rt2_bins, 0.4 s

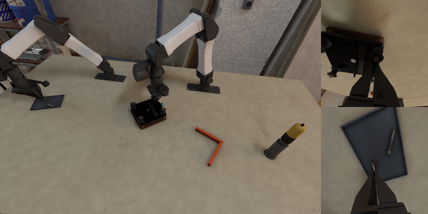R 331 -581 15, 0 0 -100, 98 19 0, 3. L 274 44 63, 21 15 -97, -61 80 0, 8. Camera 841 160 618, -68 -11 -73, -17 99 1

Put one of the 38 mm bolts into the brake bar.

0 127 130 130 130 129 128 255 128 128 128 128 128 128 176
